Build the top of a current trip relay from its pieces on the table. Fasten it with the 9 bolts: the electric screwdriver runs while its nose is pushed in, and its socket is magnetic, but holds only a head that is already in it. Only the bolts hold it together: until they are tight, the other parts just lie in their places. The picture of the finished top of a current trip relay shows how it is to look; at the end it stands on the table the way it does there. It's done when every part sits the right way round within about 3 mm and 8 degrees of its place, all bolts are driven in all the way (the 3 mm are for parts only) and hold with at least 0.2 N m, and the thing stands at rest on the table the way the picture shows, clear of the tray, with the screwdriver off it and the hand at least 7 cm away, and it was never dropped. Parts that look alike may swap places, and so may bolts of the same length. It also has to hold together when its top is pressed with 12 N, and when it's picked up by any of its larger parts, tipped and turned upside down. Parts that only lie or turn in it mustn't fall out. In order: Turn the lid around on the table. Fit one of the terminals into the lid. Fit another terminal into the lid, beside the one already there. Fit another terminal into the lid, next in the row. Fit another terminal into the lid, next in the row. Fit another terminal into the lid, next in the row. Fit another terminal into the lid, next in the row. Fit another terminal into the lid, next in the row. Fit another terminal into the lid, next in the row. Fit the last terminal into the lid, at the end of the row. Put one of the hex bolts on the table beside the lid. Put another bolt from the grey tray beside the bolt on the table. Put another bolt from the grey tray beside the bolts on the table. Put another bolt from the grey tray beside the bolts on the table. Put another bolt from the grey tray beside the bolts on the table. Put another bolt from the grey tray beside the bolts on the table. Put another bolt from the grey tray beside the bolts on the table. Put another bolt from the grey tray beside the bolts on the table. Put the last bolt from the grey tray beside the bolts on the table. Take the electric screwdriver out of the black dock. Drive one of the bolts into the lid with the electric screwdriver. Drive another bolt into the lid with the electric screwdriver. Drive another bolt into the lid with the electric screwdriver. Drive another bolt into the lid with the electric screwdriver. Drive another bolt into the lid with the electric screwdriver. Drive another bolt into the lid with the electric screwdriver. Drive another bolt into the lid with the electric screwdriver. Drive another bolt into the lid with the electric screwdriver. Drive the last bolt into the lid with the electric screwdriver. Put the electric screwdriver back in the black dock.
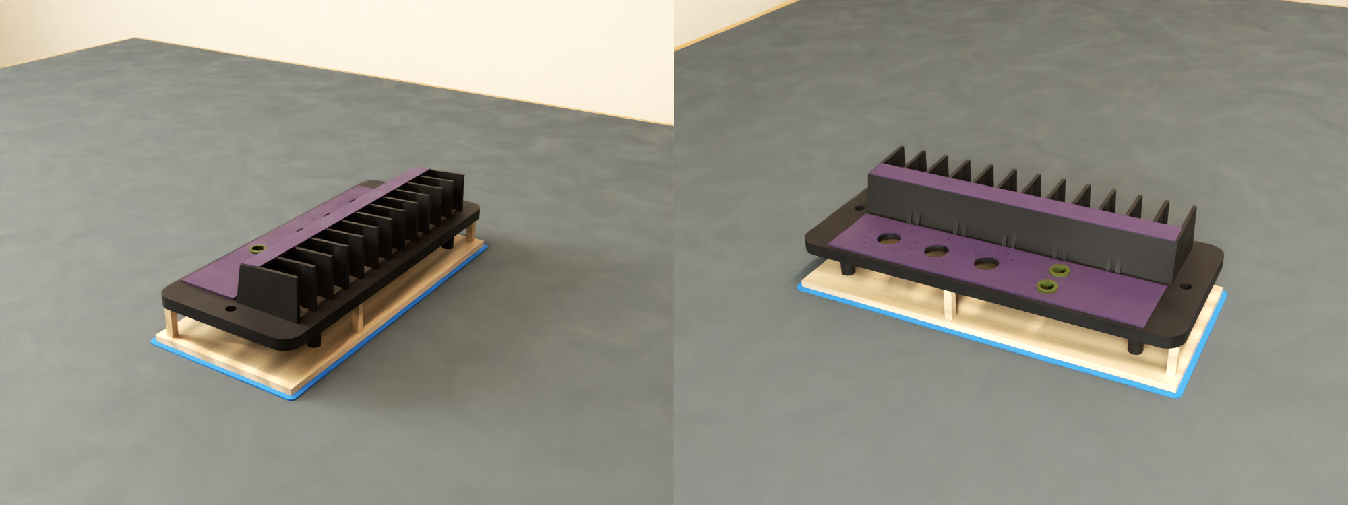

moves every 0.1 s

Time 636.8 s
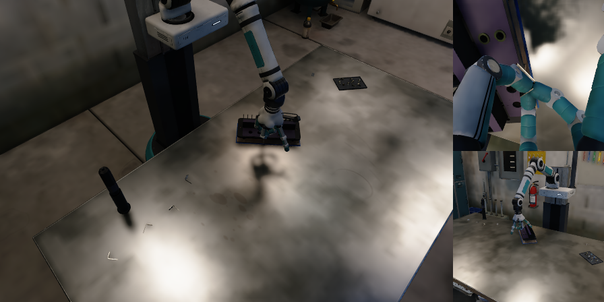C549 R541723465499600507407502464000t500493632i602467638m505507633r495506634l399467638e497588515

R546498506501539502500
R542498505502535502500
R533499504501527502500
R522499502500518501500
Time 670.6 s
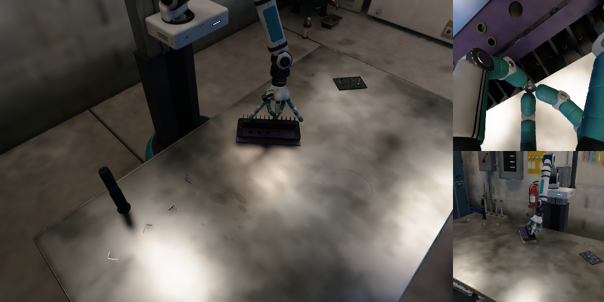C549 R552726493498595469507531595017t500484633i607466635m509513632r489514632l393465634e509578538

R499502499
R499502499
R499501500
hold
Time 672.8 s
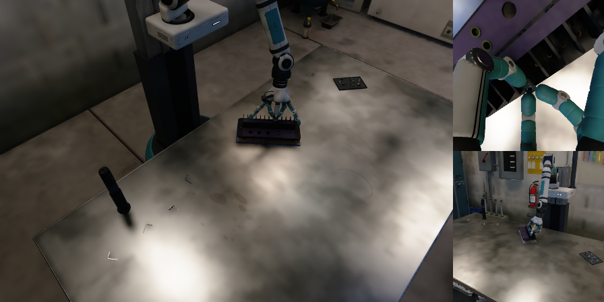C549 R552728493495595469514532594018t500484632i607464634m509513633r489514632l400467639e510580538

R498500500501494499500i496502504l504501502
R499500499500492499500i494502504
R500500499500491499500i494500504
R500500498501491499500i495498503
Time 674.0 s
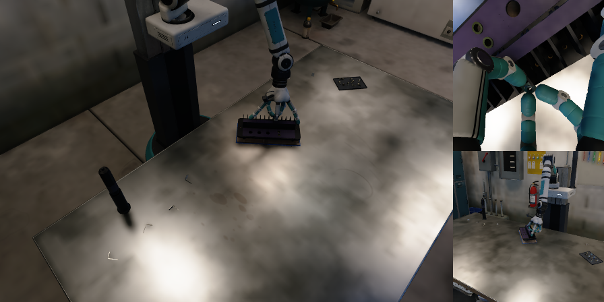C549 R552728493496595469508531595017t500483633i607469635m510513632r490514632l404468641e510580538

hold
R499501499r502498498
hold
hold
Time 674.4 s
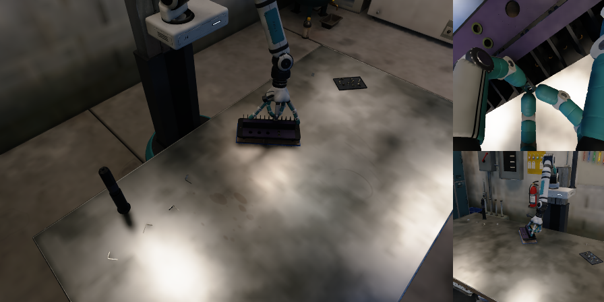C549 R552728493496595469508531595017t500483633i607469635m510513632r490514632l404468641e510580538

hold
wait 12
Rr502498499
hold
hold
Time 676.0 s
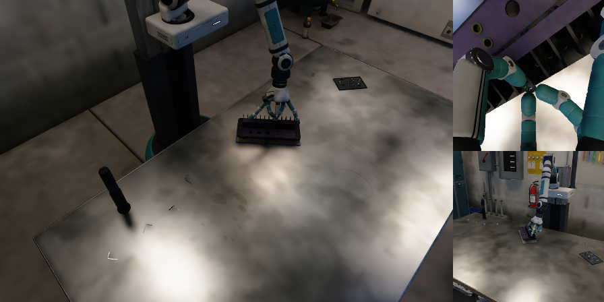C549 R552728493496595469508531595018t500483633i607469635m510513632r490514632l403468641e510580538

hold
Rm498499498
R499501499500499498500
hold
hold
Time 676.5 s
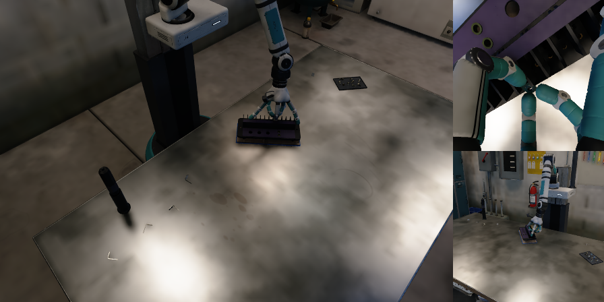C549 R552728493496595468509532594018t500484633i607468635m510513632r490514632l403468641e510580538

hold
Rr501497498
hold
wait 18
R499500499501498498500
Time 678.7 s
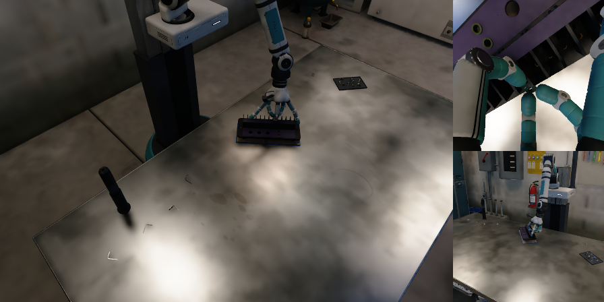C549 R552728493496595468509532594018t500484633i607468635m510513632r490514632l403468641e510580538

hold
R499501498
hold
R500502498
R500502498501501498500
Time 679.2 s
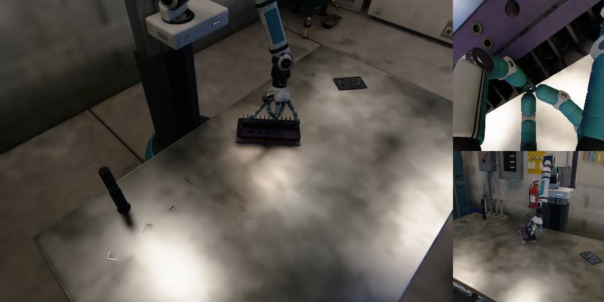C549 R552728493496595469508532595018t500484633i607469635m510513632r490514632l403468641e510580538

R500502499500505498500
R499502500500506498500m498499498
R499502501501505498500
R498502500501503498500
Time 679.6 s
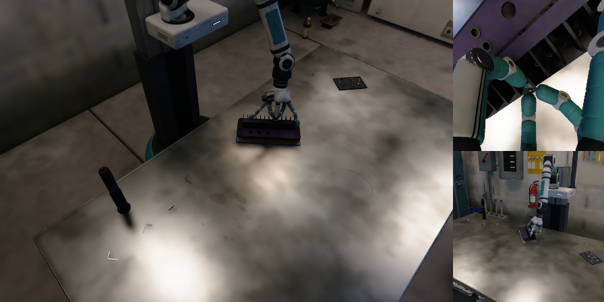C549 R552728493494595469515532594018t500484632i606464635m510514632r490515632l403468641e511581538

R498502500501500498500l501500501
R498502500501496499500
R498502499501492499500
R499502498500490498500
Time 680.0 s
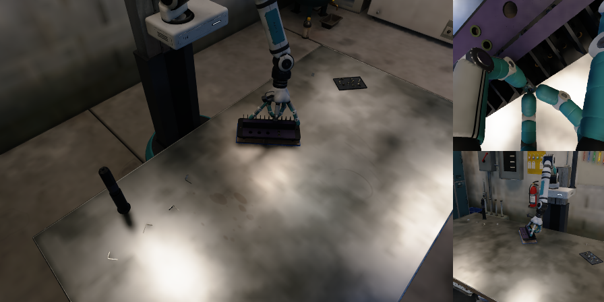C549 R552728493495595469511531594018t500484632i607466635m510514632r490515632l403468641e510580538

R500502498501489498500
R501502498501488498500
R501503497501489498500m498498498
Rt500503498m499497498r502497498
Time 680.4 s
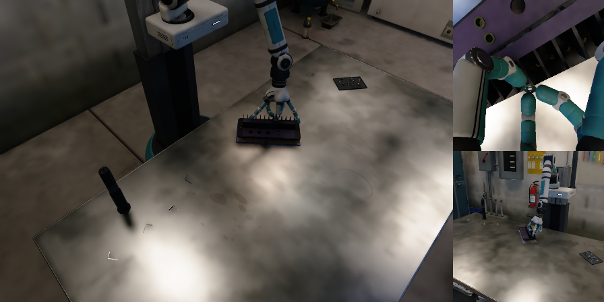C549 R552728493497595468499532595018t500484632i610474634m509514632r489515632l404468641e510580538

R501502496501496496500t500504498i492492505r503497498l502501501
R500502497501501496500i491493506l504502502
R499502497501504496500i490494506m498497498l505502503
R499502497501504496500r502497498l505502503
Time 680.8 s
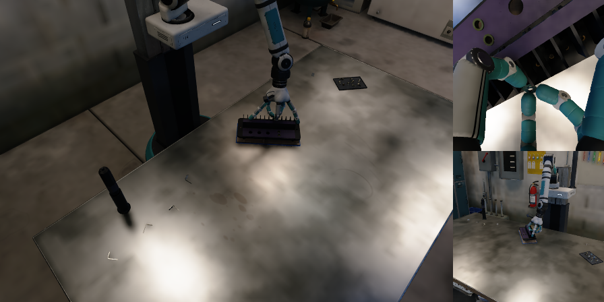C549 R552728493496595468504532595017t500484632i609470634m510513632r490514632l405470642e511580538

R498501498501503497500i491498506
hold
hold
hold
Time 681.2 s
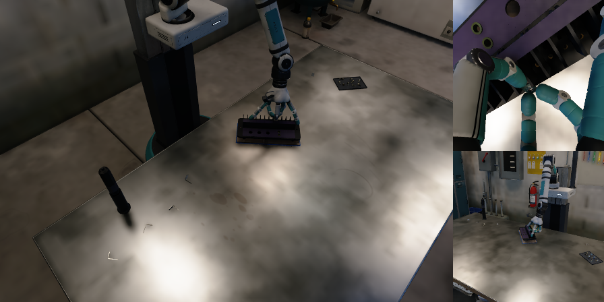C549 R552728493495595468508532594017t500485632i607468635m510513632r490514632l404471642e511580538

hold
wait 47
R498501498500499498500i494499504l503499501
R498500497499499498500t500500499i496498502m499500499r501499499l496496497
R497499496495498499500t500497500i503496497m501502500r499501500l486493490
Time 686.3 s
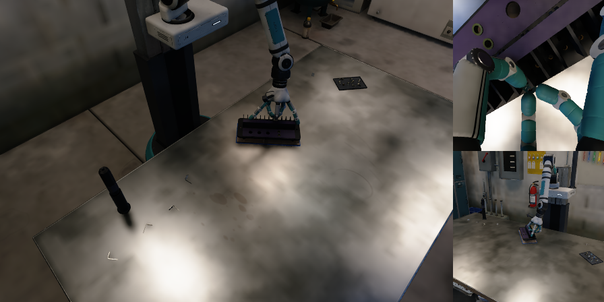C549 R552728493495594466508534594017t500485632i606469636m510513632r490514632l402469641e511580538

R497498497490498500500t500496500i504496496m501503500r499502500l489495492
R498498498486499500500t500495501i505495495r498502501l488496490
R498498499485499500500i504496495m501503500l493498494
R498497499488499500500t500495501i504498496m502503500r497503500
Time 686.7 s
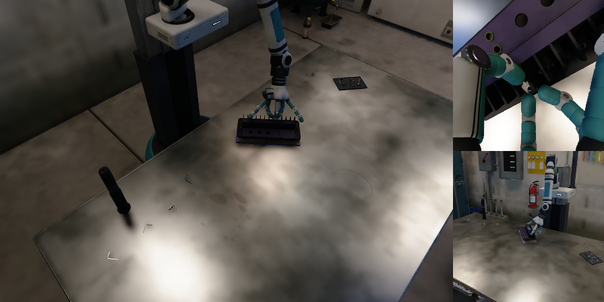C549 R551727491495586449506551586024t500480632i610464632m511516632r488516633l388464630e513581542

R499497497493499499500t500493501m503503500r496504500
R499496495497500499500t500496500i504499496r497504500
R498496494t500496500m503504500r497505500
R499496495t500497500m503504500r498504500
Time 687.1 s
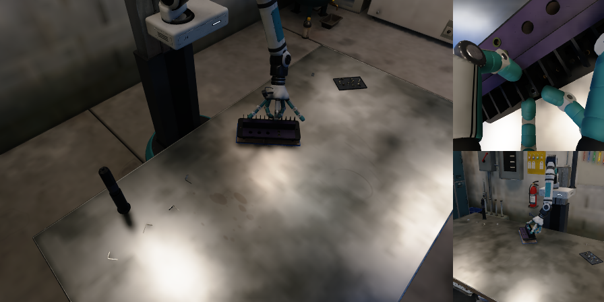C549 R551726489495584446506555584035t500474633i610464631m514520632r484522633l387464629e514582543

Ri502499498m503504500
R499498500r499501499
R499498502
R500494503t500503500m498497500r502497500
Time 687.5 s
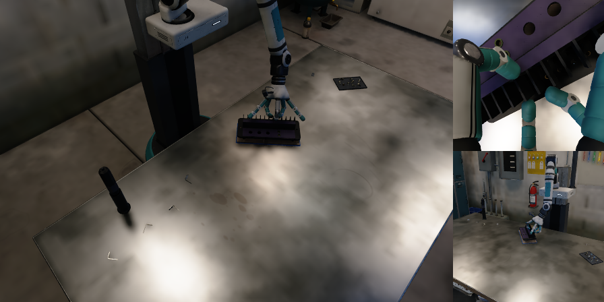C549 R551725489496584446507555584040t500472633i611464631m517523632r483523632l387464629e514581543

R501489505t500505498i501500499m498497499r502497499l501500500
R503486506503500500500t500510494i499501501m495493496r505493496l503501503
R507486505510500499500t500514491i496502504m493490493r507490493l506502505
R510487504515500499500t500510494i494502505m494492495r506492495l506502505
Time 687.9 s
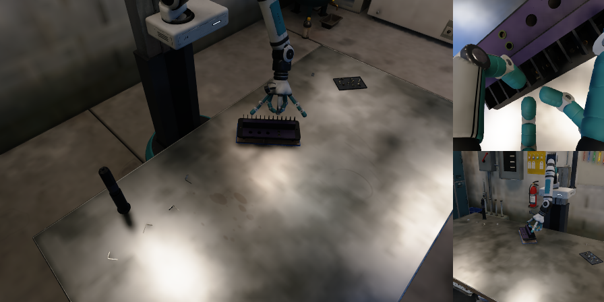C549 R554720492496588453507547588019t500484626i608465634m511515628r489516628l391465633e511577544

R511487503517500498500t500494504i504499496m502503503r498502503l498499498
R511489504517500498500t500489507i504499496
R511490504515500498500i507498494
R507494503509500499500
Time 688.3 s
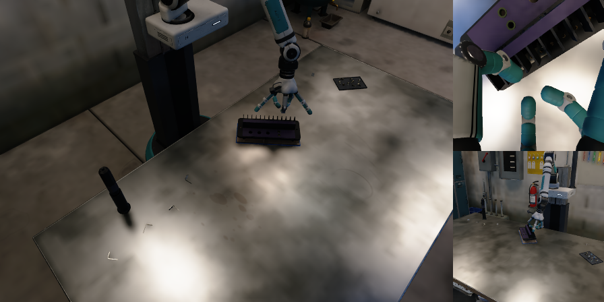C549 R559716494497596474508526596031t500476632i612464630m514519632r486519632l388464630e507574541

R502497501504500499500t500499501
hold
hold
hold
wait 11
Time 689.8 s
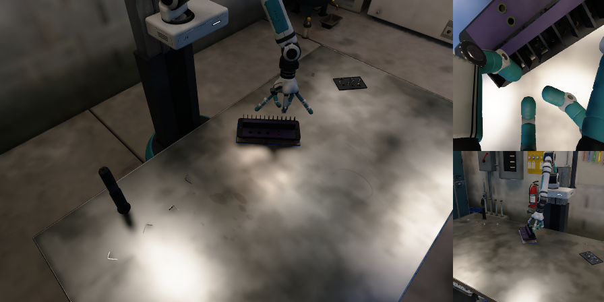C549 R559716495498597476508525597032t500475633i613464629m514519632r486519632l388464630e507574540

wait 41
R498499499500501500500
R495500497500506499500
R491500494500513497500
R485500490500521496500
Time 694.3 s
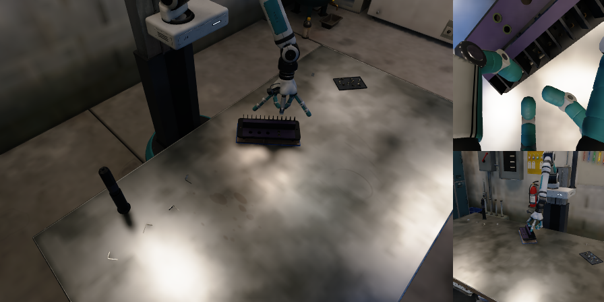C549 R558716493497597476517524595032t500475633i613464629m514519632r486519632l388464630e506574539

R481499486500529494500
R478500482500536493500
R476500480500539493500t500502500m499499501r501499501
R476500480500540493500t500503499i499500500m499499500r501499500
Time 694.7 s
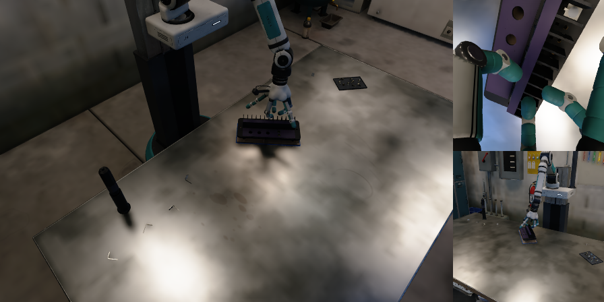C549 R548717485494598479568519571031t500476633i613464629m514519633r486519633l388463630e503573535

R476500481499540493500t500506497i497501503m497496498r503496498l504501503
R475499482499540493500t500501500m500499500r500499500l502501502
R474498483499540493500i501499499l499500499
R474498481499540493500m501501501
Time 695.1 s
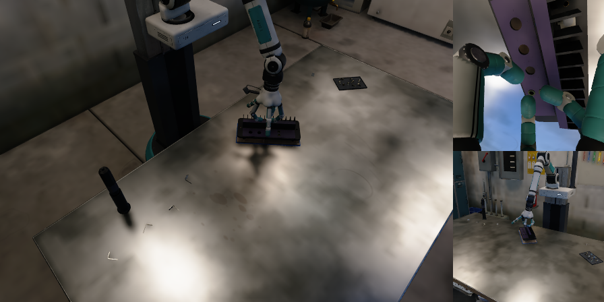C549 R538717477493598481597511519027t500478632i611464631m513518632r487517632l389464631e498573529

R475498481499540494500
R474498481499540494500i502500498r500501500
R474499482499540494500
R474499481499541494500t500503499i501500499m498498499r502498499l501500501
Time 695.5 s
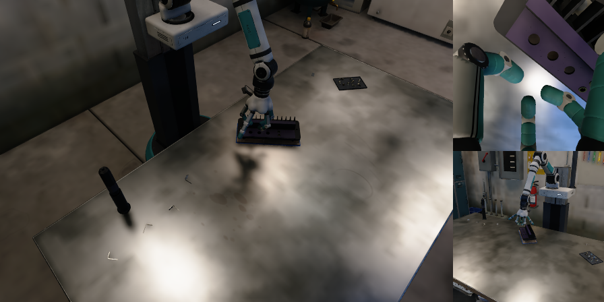C549 R527717469492599485592502461028t500478633i611464631m513518633r487518632l387464629e493572524

R475499481499541495500t500506497i499500501m497496497r503496497l505501505
R476498481498540495500t500508494i496501503m495494495r505493495l506502505
R476498482498540495500t500499501i498501502m500500501r500500501l501500501
R475498483498540495500i504499496l496499497
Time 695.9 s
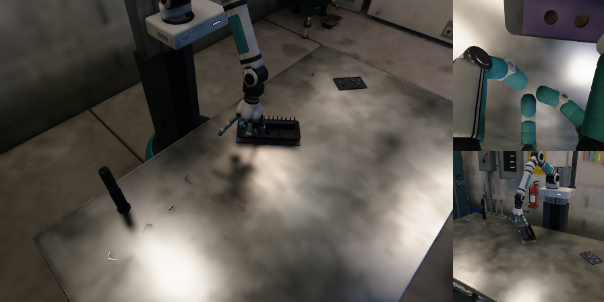C549 R517716461491599488553495416019t500483630i608465634m510514630r490514630l391465633e487573519

R473499483499540495500
R472499481499540495500
R472500480499540496500t500502500m499499500r501499500
R474500481498540496500t500502499i502499498m499498499r501499499l499500499
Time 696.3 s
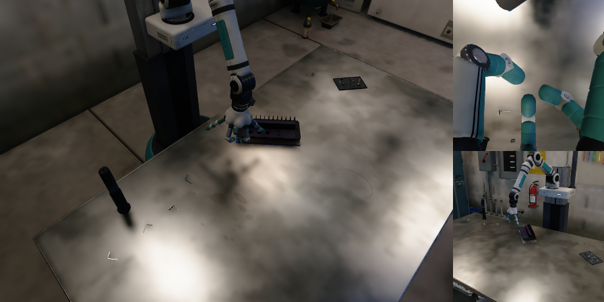C549 R506716452492599492496492400023t500480632i610465632m512516632r488516632l389464631e481574514

R475500482498541496500t500505497i500500499m497496497r503496497l501500501
R475500481499541497500t500507496i497501502m496494496r504494496l505501504
R476500480499540497500t500505497i495502504m497496497r503495497l507502506
R476500480499540497500t500497502i503499498m501502502r499502502l497499497
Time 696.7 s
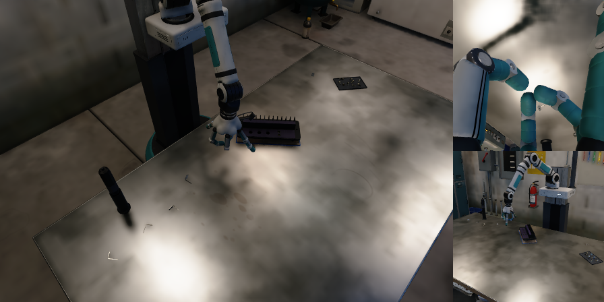C549 R498717445493600495446492416012t500486629i604466637m508511629r492511629l393465634e475576509

R476501481499540497500t500498503i509497492m501502503r499502503
R477503481499540497500
R477506482499540497500t500503499i505498496m499498499r501498499l499500499
R476508484499540497500t500507496i499500501m496494496r504494496l502501502
